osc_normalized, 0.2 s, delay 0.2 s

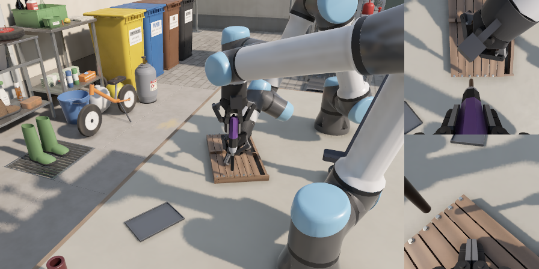R 381 60 813, 21 58 -78, 94 -34 0, 0. L 348 132 979, 0 -3 -100, -90 -44 1, 28. Camera 72 1046 1454, 34 -82 -47, -93 -38 -2

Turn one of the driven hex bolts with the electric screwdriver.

[0.000, 0.000, 0.000, 0.000, 0.000, 0.000, 1.00, 0.000, 0.000, 0.000, 0.000, 0.000, 0.000, 0.57]
